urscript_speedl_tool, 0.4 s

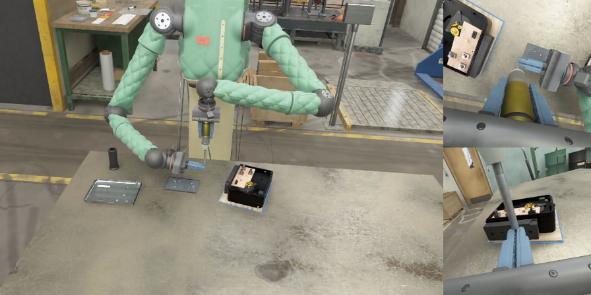R -33 933 1392, 99 13 -5, -5 1 -100, 2. L -23 772 1390, 0 100 0, -100 0 5, 34. Base. Camera 1041, 3 51 86, 100 -5 0

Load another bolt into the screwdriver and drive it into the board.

speedl(in_tool([0.000, 0.000, 0.000, 0.00, 0.00, 0.00]), a=5) # right
rq_move(223) # right
speedl(in_tool([0.000, 0.000, 0.000, 0.00, 0.00, 0.00]), a=5) # left
rq_move(252) # left
set_base([0.000, 0.000, 0.000])
